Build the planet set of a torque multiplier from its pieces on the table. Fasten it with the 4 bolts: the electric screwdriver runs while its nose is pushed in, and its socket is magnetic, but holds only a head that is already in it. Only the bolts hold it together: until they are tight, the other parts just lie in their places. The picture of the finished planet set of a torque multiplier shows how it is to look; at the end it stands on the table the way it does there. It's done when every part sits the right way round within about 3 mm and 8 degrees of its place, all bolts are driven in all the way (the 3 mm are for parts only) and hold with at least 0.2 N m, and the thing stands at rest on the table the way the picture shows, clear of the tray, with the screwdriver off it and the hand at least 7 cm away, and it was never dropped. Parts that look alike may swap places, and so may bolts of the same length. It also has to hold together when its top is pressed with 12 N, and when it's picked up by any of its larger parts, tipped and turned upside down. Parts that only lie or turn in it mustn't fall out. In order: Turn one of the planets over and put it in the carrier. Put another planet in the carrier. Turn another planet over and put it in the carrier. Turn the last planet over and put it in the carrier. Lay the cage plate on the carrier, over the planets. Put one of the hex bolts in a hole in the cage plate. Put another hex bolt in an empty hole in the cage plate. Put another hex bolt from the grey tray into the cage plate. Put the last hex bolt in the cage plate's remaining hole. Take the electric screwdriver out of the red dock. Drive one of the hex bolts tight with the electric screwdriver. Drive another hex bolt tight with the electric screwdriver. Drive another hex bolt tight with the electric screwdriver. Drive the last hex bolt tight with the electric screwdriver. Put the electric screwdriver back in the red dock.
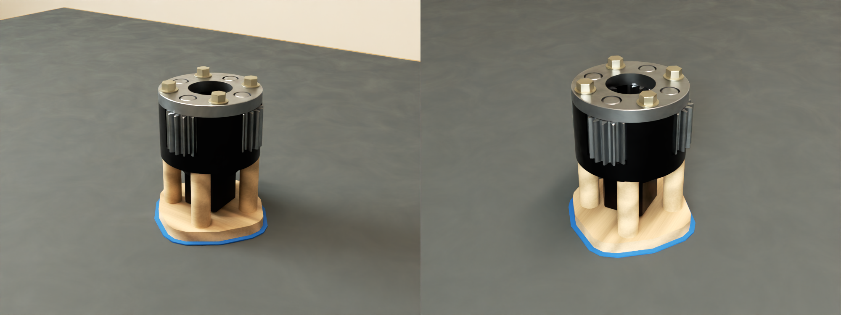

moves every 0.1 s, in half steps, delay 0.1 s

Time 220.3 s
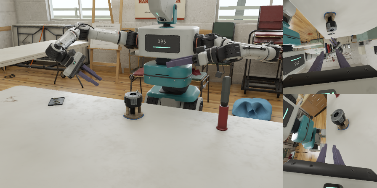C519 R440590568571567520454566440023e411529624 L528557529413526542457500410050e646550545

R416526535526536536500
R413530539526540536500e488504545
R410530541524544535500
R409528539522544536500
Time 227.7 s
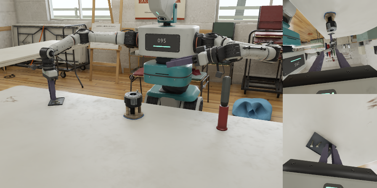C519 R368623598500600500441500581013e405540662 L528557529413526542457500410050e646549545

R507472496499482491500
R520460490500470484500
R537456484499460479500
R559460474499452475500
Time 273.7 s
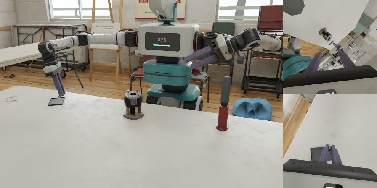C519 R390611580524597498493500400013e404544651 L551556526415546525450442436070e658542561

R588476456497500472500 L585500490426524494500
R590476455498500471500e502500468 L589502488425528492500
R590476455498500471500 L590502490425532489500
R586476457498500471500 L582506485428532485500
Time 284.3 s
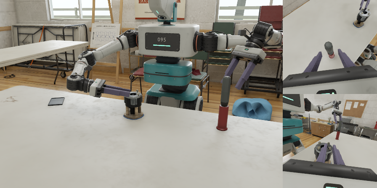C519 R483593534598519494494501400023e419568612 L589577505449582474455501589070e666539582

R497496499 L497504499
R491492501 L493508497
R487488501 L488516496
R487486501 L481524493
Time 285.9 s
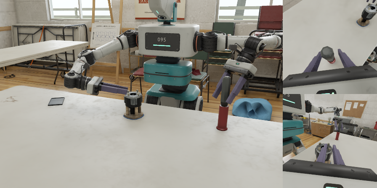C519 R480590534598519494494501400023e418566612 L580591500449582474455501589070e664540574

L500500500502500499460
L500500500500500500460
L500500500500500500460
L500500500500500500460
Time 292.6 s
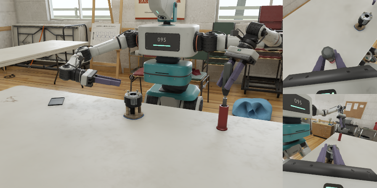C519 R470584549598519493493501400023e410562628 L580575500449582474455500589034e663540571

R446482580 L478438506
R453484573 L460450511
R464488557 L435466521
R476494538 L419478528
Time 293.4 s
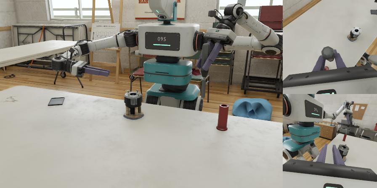C519 R455578571598518494494500400023e405557648 L556558509449582474455501589034e650540550

L409494532
L408492533
L404494535e420480446
Re498502501 L405492537
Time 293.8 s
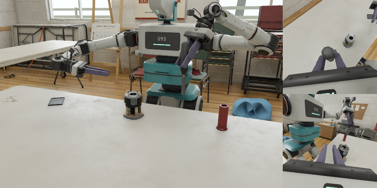C519 R455579571598519494494501400023e405557648 L536557516449582474455500589034e636537536

L407490536
L407492536
L404494535
L406494534
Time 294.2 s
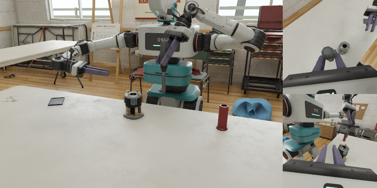C519 R455579571598519494494501400023e405557648 L515556524449582474455500589034e616532527

L412494532
L423498528
L440506520
L457512514
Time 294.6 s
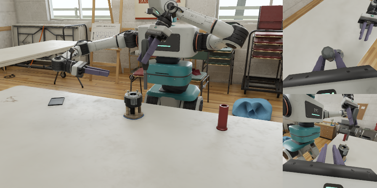C519 R455579571598519494494501400023e405557648 L495555531449582474455500589034e595527523

L479514508
L495510503
L500504500
hold
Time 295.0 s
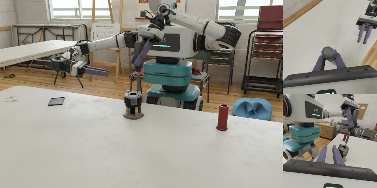C519 R455579571598519494494501400023e405557648 L489558533448582474455500589034e589528523

hold
hold
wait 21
L499500503
L498502501
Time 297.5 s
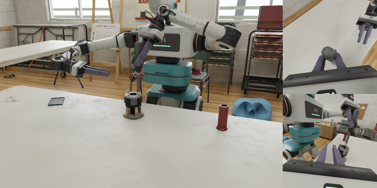C519 R455579571598519494494501400023e405557648 L489559533448582474455500589034e589528523

L498506501
L498508501
L498510501
L498508501
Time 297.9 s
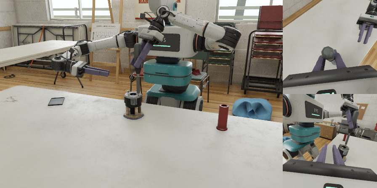C519 R455579571598519494494501400023e405557648 L488561533448582474455500589034e589529523

L501510502
L499514503
L498518501
L500520500
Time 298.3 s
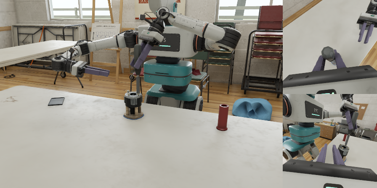C519 R455579571598519494494500400023e405557648 L488562533448582474455500589034e589530523

L500522500
L500526500
hold
hold
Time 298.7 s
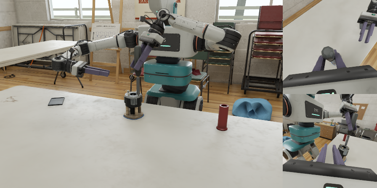C519 R455579571598519494494501400023e405557648 L488563533448581474456500590034e589531522

L500516500
hold
L500516500
hold
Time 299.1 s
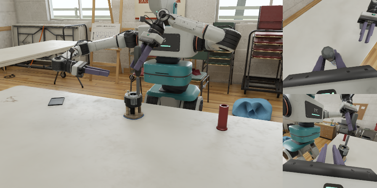C519 R455579571598519494494501400023e405557648 L488563533448581474455500589034e589531522

L500516500
hold
L500516500
L500518500
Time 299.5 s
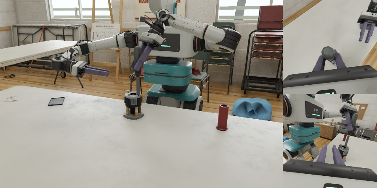C519 R455579571598519494494500400023e405557648 L488564533448581474455500589033e589531522

hold
hold
L498518501
hold
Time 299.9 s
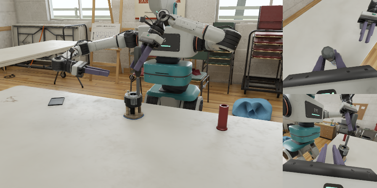C519 R455579571598519494494500400023e405557648 L488564533448581474455500589033e589531522

L500518500
hold
hold
hold
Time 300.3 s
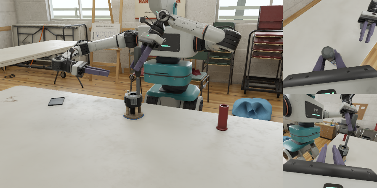C519 R455579571598519494494500400023e405557648 L488564533448581474455500589033e589531522

hold
L500516500
L500516500
L500516500
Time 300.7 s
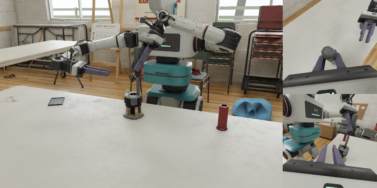C519 R455579571598519494494501400023e405557648 L488564533448581474455500589033e589531522

L500516500
hold
hold
hold
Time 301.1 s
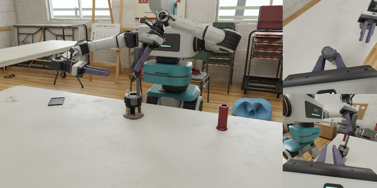C519 R455579571598519494494501400023e405557648 L488565533448581474455500589033e589532522

hold
hold
hold
hold
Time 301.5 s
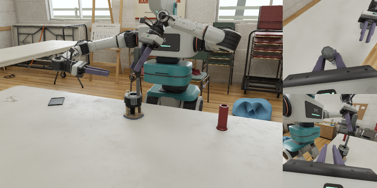C519 R455579571598519494494501400023e405557648 L488565533448581474455500589033e589532522

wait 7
L500512500
L498508501
L498498501
L498488501
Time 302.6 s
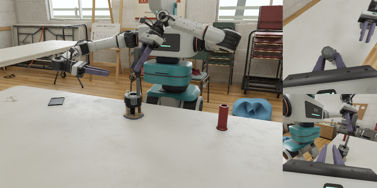C519 R455579571598519494494501400023e405557648 L488564533448582474455500589033e589531522

L498482501
L498472501500500500500
L494470509e490476503
L484480517
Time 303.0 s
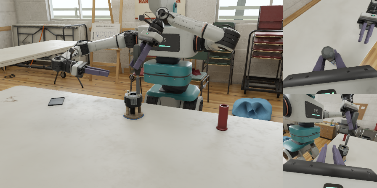C519 R455579571598519494494501400023e405557648 L488561533449582474455500589033e588529523

L474490523
L463498532
L460500534
L465502531
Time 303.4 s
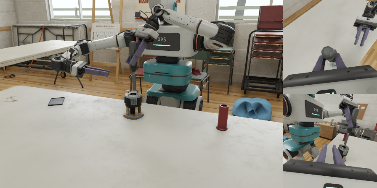C519 R455579571598519494494501400023e405556648 L481559539449582474455500589033e578525524

L474502523
L485500514
L492500507
hold
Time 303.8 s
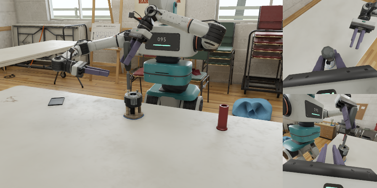C519 R455579571598519494494501400023e405556648 L476559543449582474455500589033e573525525

hold
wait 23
L500500500
L500504500
L500510500
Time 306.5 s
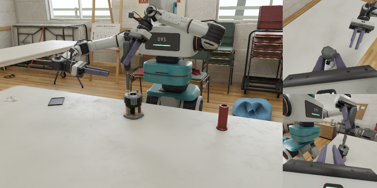C519 R455579571598519494494501400023e405556648 L476560543449582474455500589033e573525525

L502510499
L502510499
L502516499500500500500
L502518499
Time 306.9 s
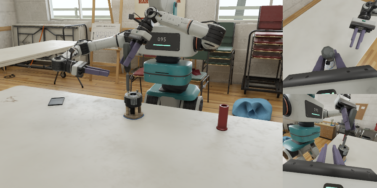C519 R455579571598519494494501400023e405556648 L476561543448581474455500589033e574526525

L501518497
L500522500
L500520500
L500514500
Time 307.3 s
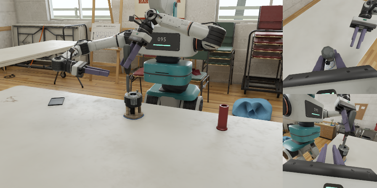C519 R455579571598519494494501400023e405556648 L476563543448581474455500589033e574527525

hold
hold
L500514500
hold
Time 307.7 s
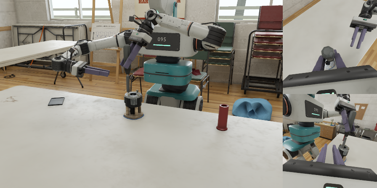C519 R455579571598519494494501400023e405556648 L476563543448581474455500589033e574527525

L500514500
hold
L500514500
hold
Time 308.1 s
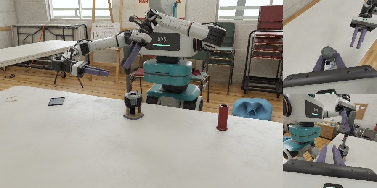C519 R455579571598519494494501400023e405556648 L476564543448581474455500589033e574528525

hold
hold
L502514499
hold
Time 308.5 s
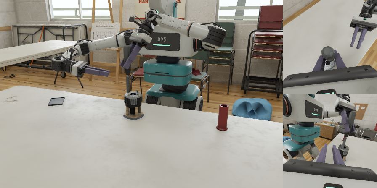C519 R455579571598519494494501400023e405556648 L476564543448581474455500589033e574528525

hold
L499514498
hold
hold
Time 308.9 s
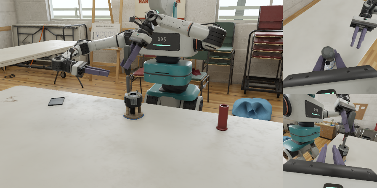C519 R455579571598519494494500400023e405556648 L476564543448581474455500589033e574528525

hold
hold
L500512500
L500512500
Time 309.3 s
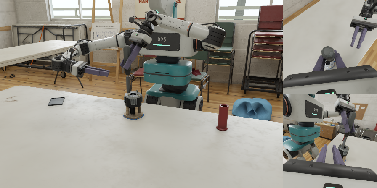C519 R455579571598519494494501400023e405556648 L476564543448581474455500589033e574528525

L500512500
hold
hold
hold
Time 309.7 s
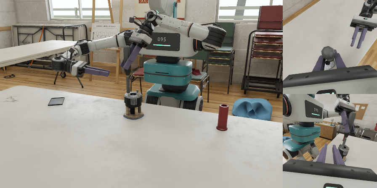C519 R455579571598519494494501400023e405556648 L476565543448581474455500589033e574528525

hold
hold
L500510500
hold
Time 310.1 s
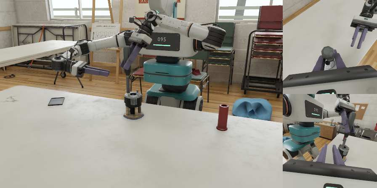C519 R455579571598519494494501400023e405556648 L476565543448581474455500589033e574528525

hold
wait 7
L500506500
L500498500
L500488500
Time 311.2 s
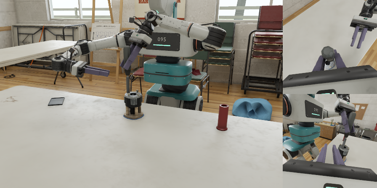C519 R455579571598519494494501400023e405556648 L476564543448581474455500589033e574528525

L502480499
L502470496
L503468493e507480503
L502478480
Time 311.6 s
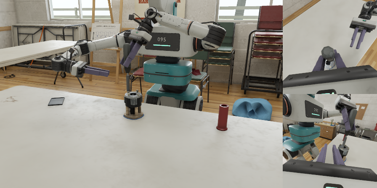C519 R455579571598518494494501400023e405556648 L476561543448582474455500589033e574526525

L503488466
L504498460
L504502460
L503502470
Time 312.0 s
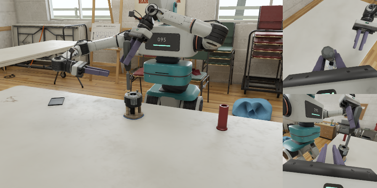C519 R455579571598519494494501400023e405557648 L477558535448582474455500590033e578526524

L504502484
hold
hold
L500498500
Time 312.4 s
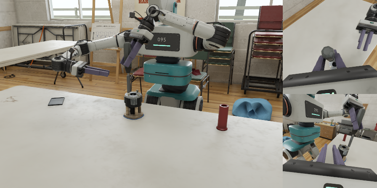C519 R455579571598519494494501400023e405557648 L477559532448582474455500589033e579527524

hold
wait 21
L501500502
L498504501
L498508501
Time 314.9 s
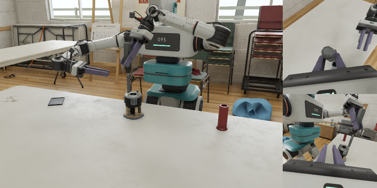C519 R455579571598519494494501400023e405557648 L477559532448582474455500589033e579527524

L500508500
L500510500
L500510500
L501514502
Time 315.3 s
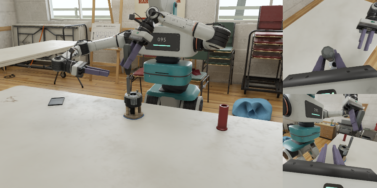C519 R455579571598519494494501400023e405557648 L477561532448581474455500589033e579528524

L500518500
L500520500
L500520500
L500524500
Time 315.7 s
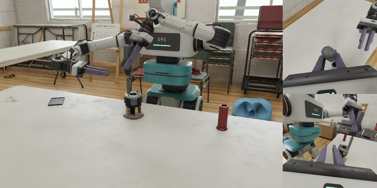C519 R455579571598519494494500400023e405557648 L477562532448581474455500589033e579529524

hold
L499520498
hold
L500516500
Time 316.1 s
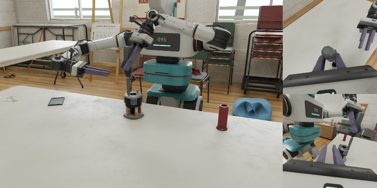C519 R455579571598519494494501400023e405557648 L477563532448581473455501589033e579530523

hold
hold
hold
L500516500
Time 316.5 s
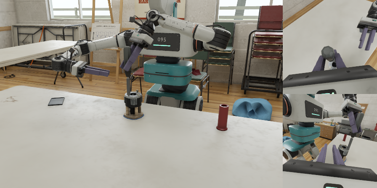C519 R455579571598519494494501400023e405557648 L477564532448581473455501589033e579530523

hold
L501516497
hold
hold
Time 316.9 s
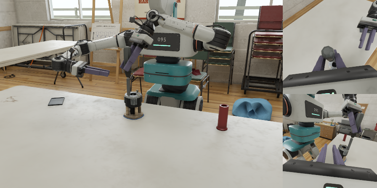C519 R455579571598519494494500400023e405557648 L477564532448581474455500589033e579530523

L500516500
hold
hold
hold
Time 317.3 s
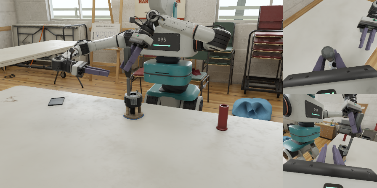C519 R455579571598519494494500400023e405557648 L477564532448581474455500589033e579530523

hold
L500516500
hold
hold
